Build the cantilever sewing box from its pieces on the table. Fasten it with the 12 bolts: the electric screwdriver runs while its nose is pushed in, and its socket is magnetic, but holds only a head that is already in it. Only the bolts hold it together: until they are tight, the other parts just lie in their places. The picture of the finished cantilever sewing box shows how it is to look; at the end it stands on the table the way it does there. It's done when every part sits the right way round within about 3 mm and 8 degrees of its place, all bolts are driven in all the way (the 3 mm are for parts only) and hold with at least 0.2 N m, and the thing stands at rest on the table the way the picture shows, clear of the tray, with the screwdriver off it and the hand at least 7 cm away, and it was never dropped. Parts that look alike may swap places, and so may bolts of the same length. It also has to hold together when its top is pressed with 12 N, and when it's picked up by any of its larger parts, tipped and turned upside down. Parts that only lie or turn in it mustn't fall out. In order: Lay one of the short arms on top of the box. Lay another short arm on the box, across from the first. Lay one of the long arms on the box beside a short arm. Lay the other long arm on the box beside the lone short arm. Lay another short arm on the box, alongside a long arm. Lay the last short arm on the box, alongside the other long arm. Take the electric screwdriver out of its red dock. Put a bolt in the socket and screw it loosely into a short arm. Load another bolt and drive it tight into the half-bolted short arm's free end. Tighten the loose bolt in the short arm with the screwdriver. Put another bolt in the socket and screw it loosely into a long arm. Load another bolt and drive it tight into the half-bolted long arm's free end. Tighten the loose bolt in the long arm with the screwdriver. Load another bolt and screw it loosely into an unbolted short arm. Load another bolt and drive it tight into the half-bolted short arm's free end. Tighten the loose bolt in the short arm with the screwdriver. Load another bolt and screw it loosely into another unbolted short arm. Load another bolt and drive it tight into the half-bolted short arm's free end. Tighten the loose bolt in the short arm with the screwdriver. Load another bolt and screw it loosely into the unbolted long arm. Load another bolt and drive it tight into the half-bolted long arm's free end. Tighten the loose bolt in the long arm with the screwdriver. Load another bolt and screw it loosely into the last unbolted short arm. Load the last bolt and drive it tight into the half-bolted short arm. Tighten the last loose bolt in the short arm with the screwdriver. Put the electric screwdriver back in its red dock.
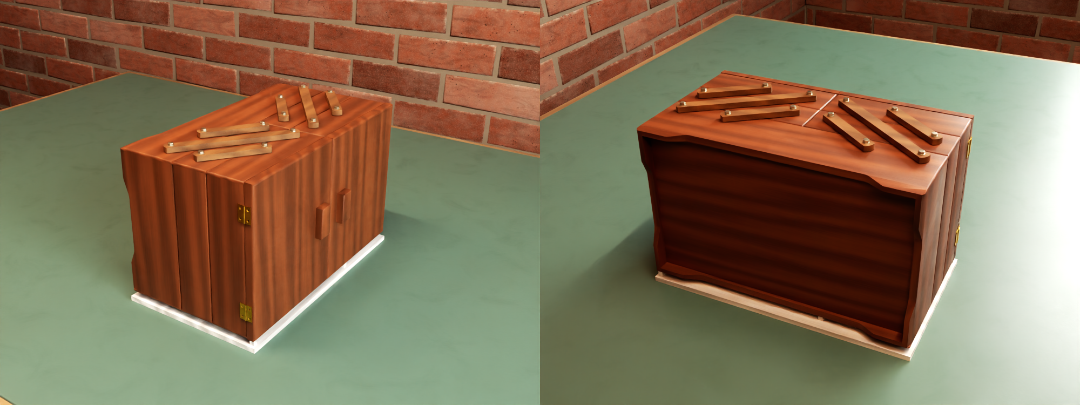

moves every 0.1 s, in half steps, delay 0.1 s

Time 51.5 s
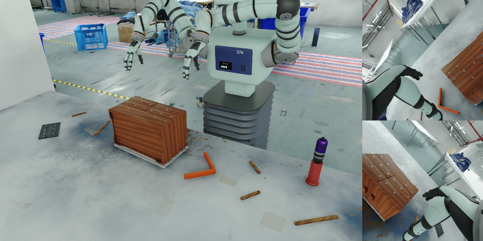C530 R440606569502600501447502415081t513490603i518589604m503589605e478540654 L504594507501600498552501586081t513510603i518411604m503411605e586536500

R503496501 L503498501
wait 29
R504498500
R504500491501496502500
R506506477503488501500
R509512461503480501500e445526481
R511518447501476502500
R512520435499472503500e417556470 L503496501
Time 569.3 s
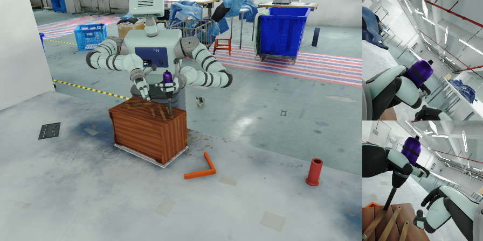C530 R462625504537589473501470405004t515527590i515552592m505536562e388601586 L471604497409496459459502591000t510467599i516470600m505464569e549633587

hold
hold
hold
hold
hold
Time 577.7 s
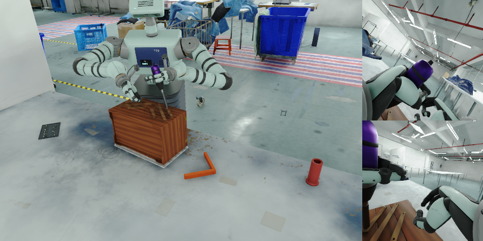C530 R451627510564573476492476403004t515527590i515552592m505536562e368610590 L459604518409508460462521590000t510467599i516470600m505464569e549637589

hold
hold
L504500498
L506500498
L508498496
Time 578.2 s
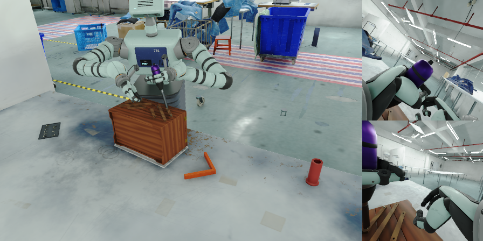C530 R451627510564573476491476403004t515527590i515552592m505536562e368610590 L459604518409509460462521590000t510467599i516470600m505464569e550636589

L510498495
hold
L508498498502500504500
L518494491509500516500
L529490484515500525500e493528510
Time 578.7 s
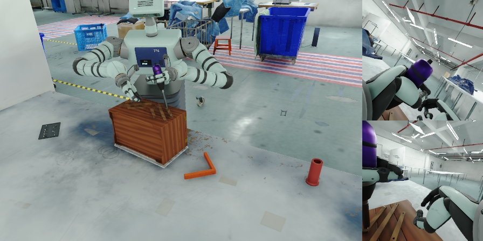C530 R451627510564573476491476403004t515527590i515552592m505536562e368610590 L461603517409507459461517590000t510467599i516470600m505464569e550637590

L533492480518500529500
L529496482515500527500
L516498491509500516500e486526505
L504498500
hold
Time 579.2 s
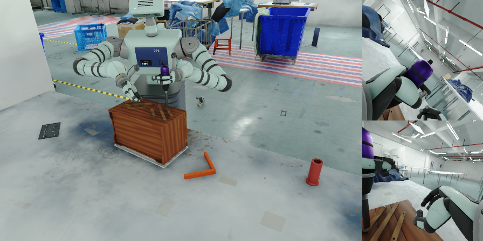C530 R451627510564573476492476403004t515527590i515552592m505536562e368611590 L467602512409494460460498591000t510467599i516470600m505464569e548642592

Li505522481
hold
hold
Li505522482
hold
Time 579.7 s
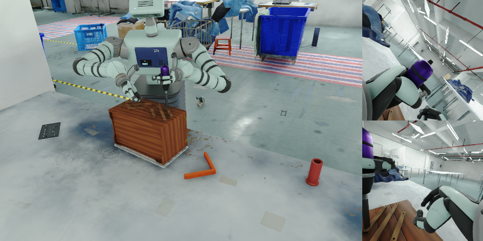C530 R451627510564573476492476403004t515527590i515552592m505536562e368611590 L467602513409494459459498591000t510467599i516470599m505464569e548642592

hold
hold
hold
hold
hold
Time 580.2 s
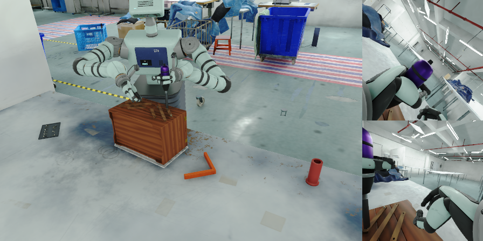C530 R451627510564573476491476403004t515527590i515552592m505536562e368611590 L467602513409494459459498591000t510467599i516470600m505464569e548642592

hold
hold
hold
hold
hold
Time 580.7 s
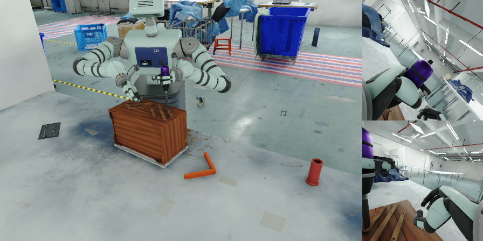C530 R451627510564573476491476403004t515527590i515552592m505536562e368611590 L467602513409494459459498591000t510467599i516470600m505464569e548642592

hold
hold
hold
hold
hold
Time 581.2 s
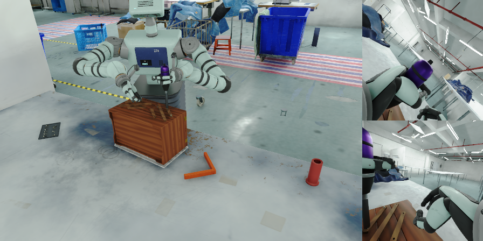C530 R451627510564573476492476403004t515527590i515552592m505536562e368611590 L467602513409494459459498591000t510467599i516470600m505464569e548642592

hold
Li505522481
hold
hold
Li505522482
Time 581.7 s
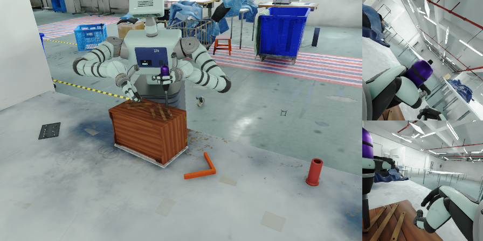C530 R451627510564573476491476403004t515527590i515552592m505536562e368610590 L467602513409494459459498591000t510467599i516470599m505464569e548642592

hold
hold
hold
hold
hold
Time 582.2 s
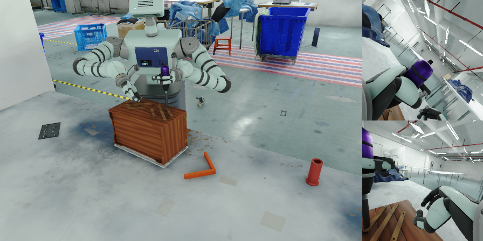C530 R451627510564573476491476403004t515527590i515552592m505536562e368610590 L467602513409494459459498591000t510467599i516470600m505464569e548642592

hold
hold
hold
hold
hold
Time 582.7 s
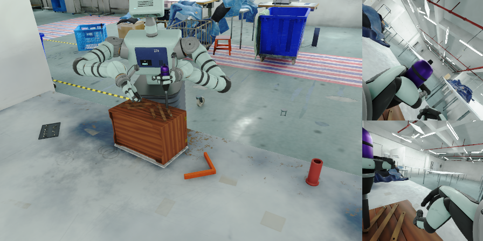C530 R451627510564573476491476403004t515527590i515552592m505536562e368610590 L467602513409494459459498591000t510467599i516470600m505464569e548642592

hold
R500498502e506520500
Re514548501
Re522564503
Re530568506
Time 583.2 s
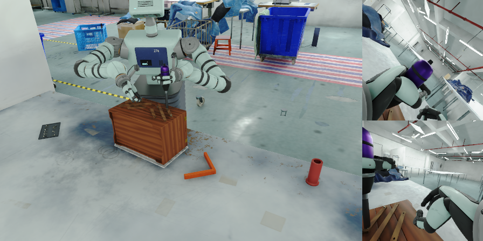C530 R451627510564573476492476403004t515527590i515552592m505536562e370619590 L467602513409494459459498591000t510467599i516470600m505464569e548642592

Re536568508
Re540562508
hold
Re512514503 Li505522481
hold
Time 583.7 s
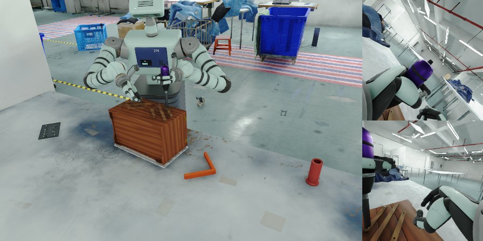C530 R451627510564573476492476403004t515527590i515552592m505536562e377631592 L467602513409494459459498591000t510467599i516470600m505464569e548642592

hold
Li505522482
hold
hold
R494498504500502498500
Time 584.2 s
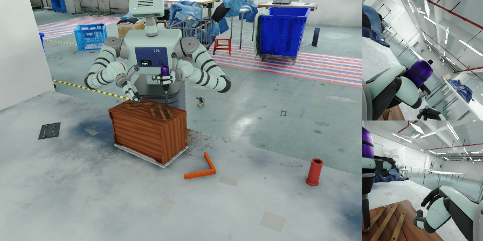C530 R451627510564573476492475403004t515527590i515552592m505536562e377631592 L467602513409494459459498591000t510467599i516470600m505464569e548642592

R482498509502506500500 L498502502
R465502518504510500500 L498504502
R442508531506518500500 L498506502
R420514538508524500500 L498506502
R410516541508528502500 L500506502500500502500
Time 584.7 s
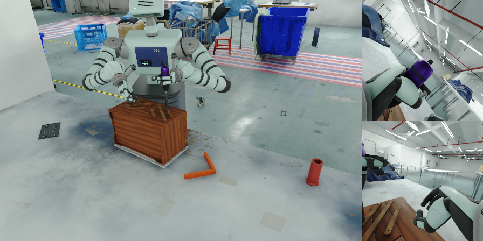C530 R441629515562573471481479404004t515527590i515552592m505536562e369636597 L467603513409494459460498591000t510467599i516470600m505464569e548643592

R406516541510530501500 L500506500
R404514541510530501500
R406512539510530501500
R406514537512530501500e450506535
R408516537512530501500 L502506500
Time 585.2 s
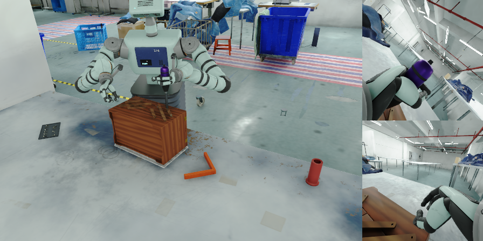C530 R415633526552576462455487412004t515527590i515552592m505536562e354642607 L467603513409494460460498591000t510467599i516470600m505464569e548643592

R408516539510530501500
R408518541510530503500
R408520541512530503500 L500506500
R410520539512532501500
R410522539510532501500
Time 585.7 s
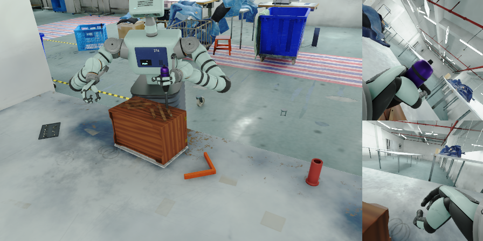C530 R389639536539581456432494427004t515527590i515552592m505536562e343644620 L467603513409495460460498591000t510467599i516470600m505464569e548643592

R412524541510530501500
R412526541512530501500e465496548
R410528541512532501500
R408530539510532501500 L502506502
R410534539510530501500
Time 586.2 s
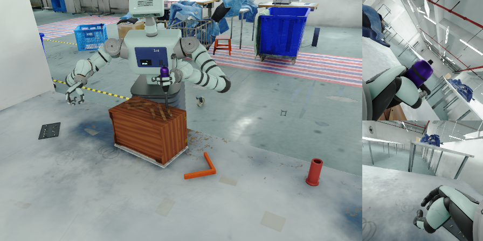C530 R364647547526585454414500450004t515527590i515552592m505536562e333644634 L467603513409495460460498591000t510467599i516470600m505464569e548643592

R412538539512530501500
R414542537512532503500
R416546537510532503500
R420550534510532501500 L502506500i505522482
R426556532510532501500 L502506500
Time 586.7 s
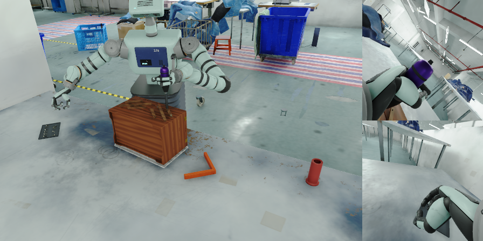C530 R340659557513589457403502476004t515527590i515552592m505536562e329645647 L467603513409495460460498591000t510467599i516470599m505464569e548643592

R431564528510530501500
R441572523510530501500 L502508498
R453574519510528501500e510516501
R471570512508524502500
R486558507506518502500
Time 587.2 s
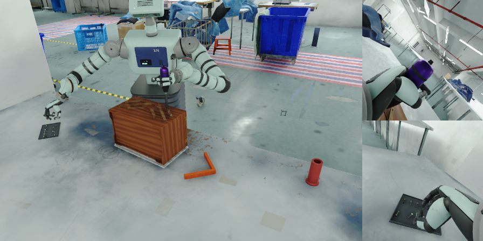C530 R323679564501593463400503504004t515527590i515552592m505536562e331649651 L467604513409495460460498591000t510467599i516470600m505464569e548643592

R496538504504510502500 L504506500
R500518502
hold
R502500500
R502498500
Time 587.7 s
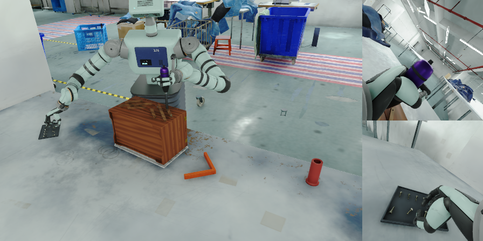C530 R321686565498594466401502510004t515527590i515552592m505536562e332651650 L467604513409495459459498591000t510467599i516470600m505464569e548643592

hold
hold
hold
hold
hold
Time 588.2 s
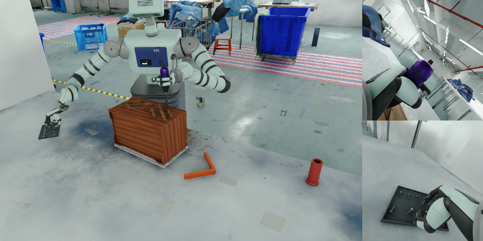C530 R321687565498594466401502510004t515527590i515552592m505536562e332652650 L467604513409495460460498591000t510467599i516470600m505464569e548643592

hold
L502504500
L502498500
L502492500
L504486502
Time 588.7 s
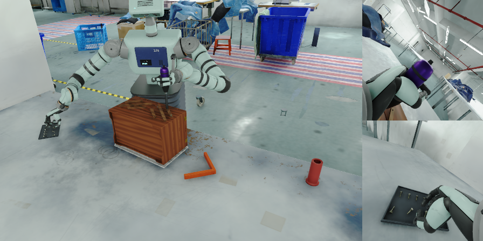C530 R321687565498594466401502510004t515527590i515552592m505536562e332652650 L467603512409495459459498591000t510467599i516470600m505464569e548643592

R502496502 L504480504
L502476504
L500478506i505522482
L500484504
hold
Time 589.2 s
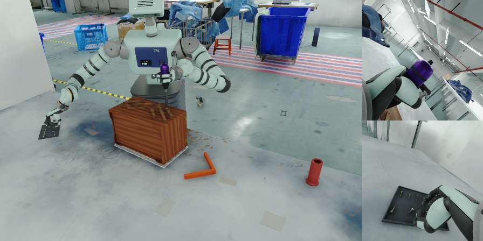C530 R322686564498594466401502510004t515527590i515552592m505536562e332651651 L467599513409493459459498591000t510467599i516470600m505464569e547641591

L502496502
hold
hold
hold
hold
hold
hold
hold
hold
hold
hold
Li505522481
hold
hold
Li505522482
hold
hold
hold
hold
hold
hold
hold
hold
hold
hold
hold
hold
hold
hold
hold
hold
hold
Li505522481
hold
hold
Li505522482
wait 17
Li505522481
hold
hold
Li505522482
hold
hold
hold
hold
hold
hold
hold
R502490502
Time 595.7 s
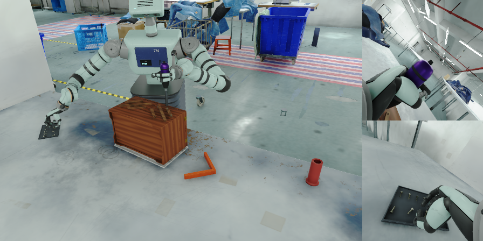C530 R322687564498594466401502510004t515527590i515552592m505536562e332652651 L467599512409493459460498591000t510467599i516470600m505464569e547641591

R502480502
R500466502500496502500
R500452502500490502500
R500436502500482502500e476468505
R500422502500474504500
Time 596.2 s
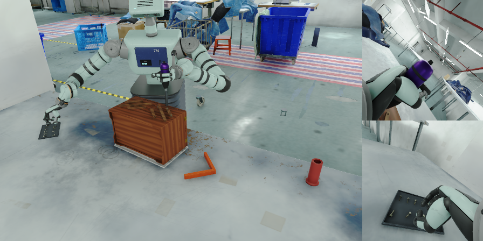C530 R322678564499594466400501505004t515527590i515552592m505536562e329647651 L467599512409493459460498591000t510467599i516470600m505464569e547641591

R500414502500468506500
R502412500500466504500
R504410500500466504500
R504410498500464506500
R502410494500464506500 Li505522481
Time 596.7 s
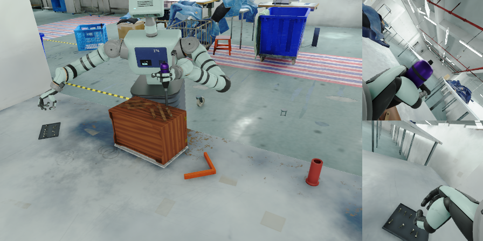C530 R322655564505594467404496474004t515527590i515552592m505536562e322634655 L467599512409493459460498591000t510467599i516470600m505464569e547641591

R501408490500466504500
R501410490500464504500
R500412492500464506500 Li505522482
R503412490500464506500
R505416484500466504500
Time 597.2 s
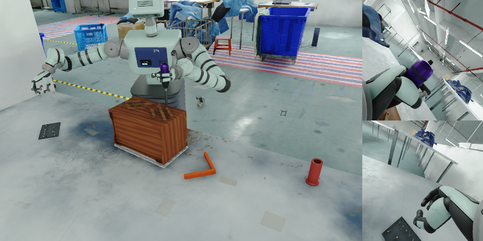C530 R322631561511595471419492442004t515527590i515552592m505536562e319622653 L467599512409493459460498591000t510467599i516470600m505464569e547641591

R507442478500466504500
R507476474500464506500e510516465
R507520474498464506500
R505556480498466504500
R501576486500466504500
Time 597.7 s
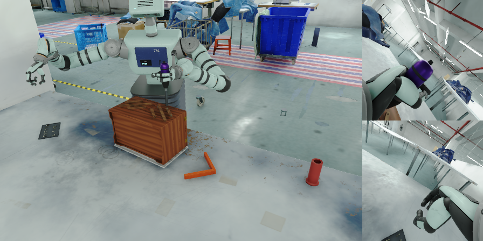C530 R324626554516596476443489418004t515527590i515552592m505536562e322627647 L467599512409493459460498591000t510467599i516470600m505464569e547641591

R501584488500464506500
R502586492500464506500
R500584494500464506500e526558501
R500582498500466506500
R504580498500466506500
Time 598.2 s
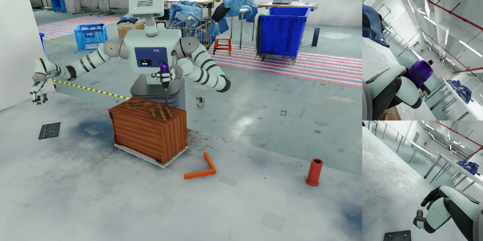C530 R323650551519597483474488404004t515527590i515552592m505536562e328643648 L467599512409493459459498591000t510467599i516470600m505464569e547641591

R504582500500464506500
R502582500500464506500
R502582500500466506500
R502578500500466506500e527530477
R500568500500472506500
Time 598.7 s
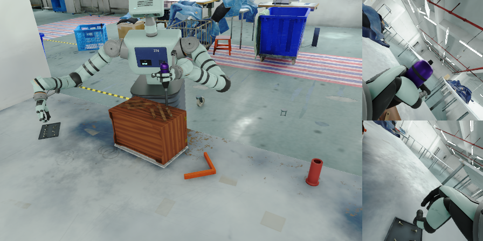C530 R323674551518598489508488401004t515527590i515552592m505536562e334652646 L467599512409493459459498591000t510467599i516470600m505464569e547641591

R500558502500478504500 Li505522481
R500538502500486504500
R502520504500494502500
R502506504
Li505522482
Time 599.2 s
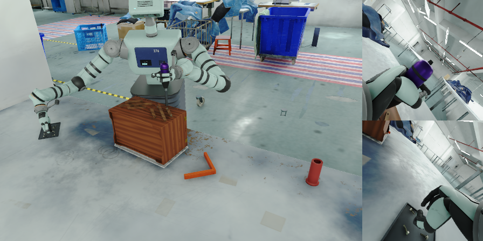C530 R323686550518598492523488403004t515527590i515552592m505536562e336654643 L467599512409493459459498591000t510467599i516471599m505464569e548641591

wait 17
Li505522481
hold
hold
hold
hold
Li505522482
hold
hold
hold
hold
hold
hold
hold
hold
hold
hold
hold
R504496502498502500500
R510500503498510500500
R514504505500518502500
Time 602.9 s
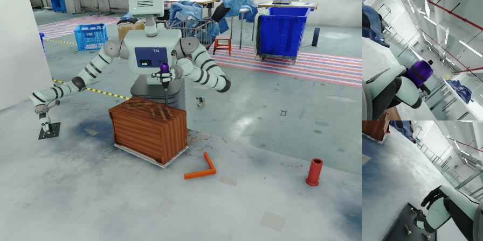C530 R324687550517598491520488403004t515527590i515552592m505536562e337655644 L467599512409493459460498591000t510467598i516470600m505464569e547641591

R516510507500520502500
R512512507500516500500
R506512504500508500500
R504510502 Li505522481
R502508502
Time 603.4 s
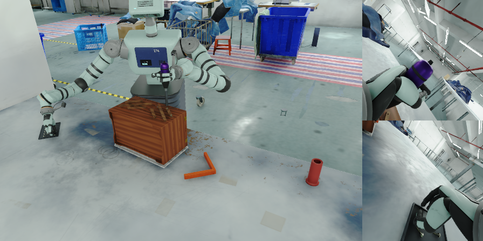C530 R327691551515598489509488401004t515527590i515551592m505536562e339659648 L467599512409493459460498591000t510467599i516470599m505464569e547641591

R500506502
hold
Li505522482
Rt499501500
Rt500501500
Rt500503499i500497500m500500499
Rt500505498i500496499m500500497
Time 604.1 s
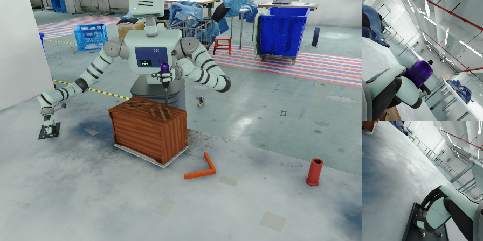C530 R327691551515598489509488401003t515528590i515551591m505536562e339659648 L468599512409493459460498591000t510467598i516470600m505464569e547641591

hold
Ri500497500m500500497
Rt500502499i500497500m500500497
R500496502
Rt500502500m500500497
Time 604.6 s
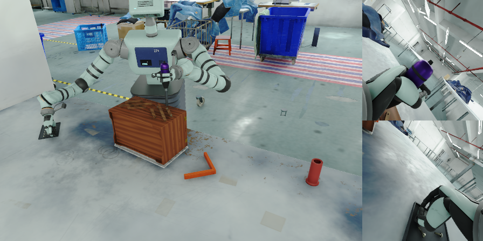C530 R326691551515598489509488401000t515532588i516548589m505536558e339659648 L467599512409493459460498591000t510467598i516470600m505464569e547641591

Ri500497500
Rt500503500m500500497
Ri500498500
Rt500501500m500501498
R500502504i500499500m500501500
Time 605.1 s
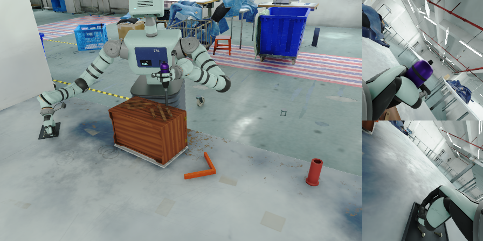C530 R326691551515598489509488401000t515535589i516545590m505536554e339659648 L467599512409493459460498591000t510467598i516470600m505464569e547641591

Rm500501501
hold
Ri500499501 Li505522481
Rm500500501
hold
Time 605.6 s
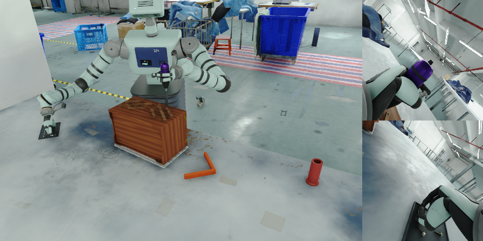C530 R326691551515598489509488401000t515534589i516545589m505537555e339659648 L467599512409493459460498591000t510467598i516471599m505464569e547641591

hold
Li505522482
hold
R502500504
R500498504
R496496506
R492496508502500500500t500502500
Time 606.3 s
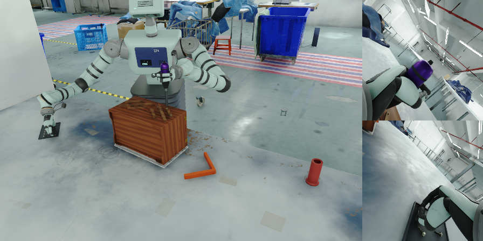C530 R326691551515598489509488401000t515534589i516545590m505537555e338658648 L467599512409493459460498591000t510467598i516470600m505464569e547641591

R491496511506500500500i500498500
R489496513508500502500t500503499i500498499
R487496513506500502500t501503499i501497499m500500499
R485496513506498500500t501504499m500500498
R485496515506498500500
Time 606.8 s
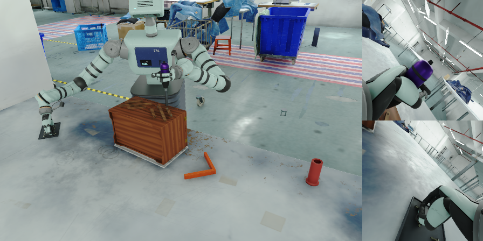C530 R323691554515599495509493401000t515535589i516544590m505537555e336656648 L467599512409493459460498591000t510467598i516470600m505464569e547641591

R506496500498502500500i500496498m500501498
R514496493i500496498
hold
hold
hold
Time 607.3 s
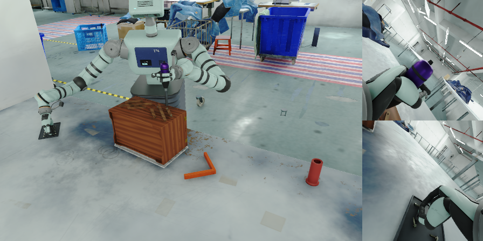C530 R323691554515599495508493401000t515536590i516544590m505538552e336656649 L467599512409493459460498591000t510467598i516470600m505464569e547641591

hold
Rt500501499i500499499m500500502 Li505522481
Rt500496500i500503500m500499503
Rt500493501i499507501m500499508
Rt500493501m500499505
hold
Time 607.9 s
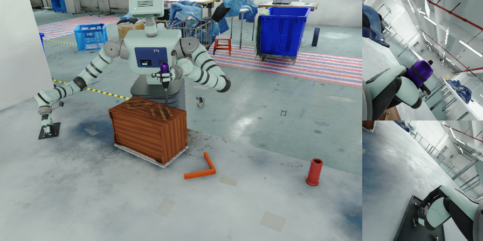C530 R323691554515599495508493401000t515531590i516548591m505537557e336656648 L467599512409493459460498591000t510467598i516471599m505464569e547641591

Rm500500502 Li505522482
hold
Rm500500502
Rm500500502
hold
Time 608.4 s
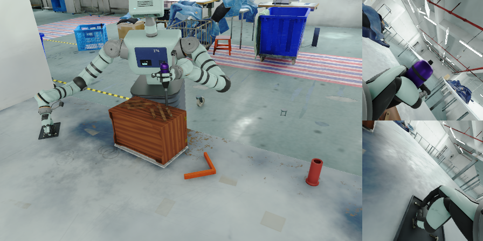C530 R323691554515599495508493401004t515528591i515551592m505537561e336656648 L467599512409493459460498591000t510467598i516470600m505464569e547641591

hold
Rm500500501
R500490502
R498482502
R490478503
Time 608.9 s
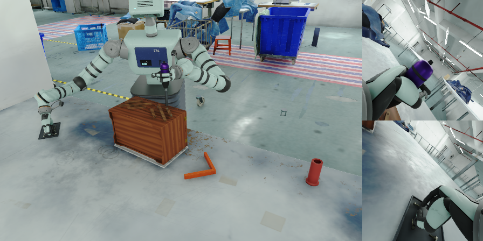C530 R323689554515599495508493401004t515528591i515551592m505536562e336656649 L467599512409493459460498591000t510467598i516470600m505464569e547641591

R484478503
R484482501
R488488499
R494492500
hold
